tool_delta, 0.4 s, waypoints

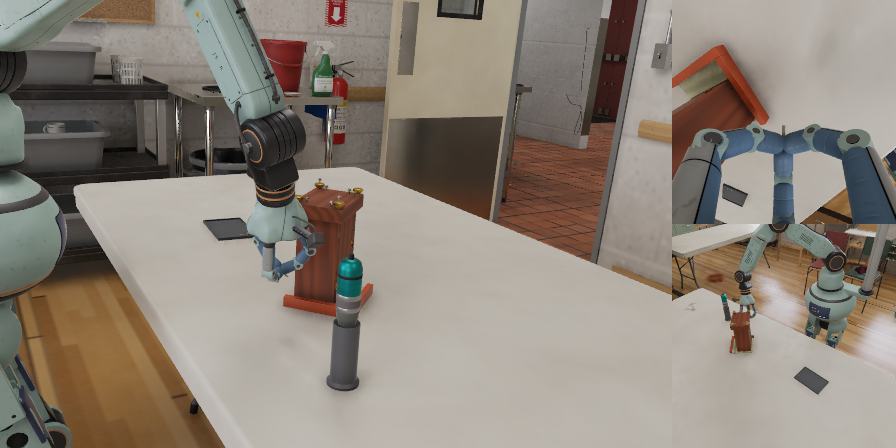R -70 399 1003, 5 95 31, -96 13 -24, 0, tips 0 -8 132, 7 4 133, -7 4 132. Base. Camera 494, 2 29 96, 100 -6 0

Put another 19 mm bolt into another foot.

R473486469513469538499t500504497i494497496m505497497 B500500500
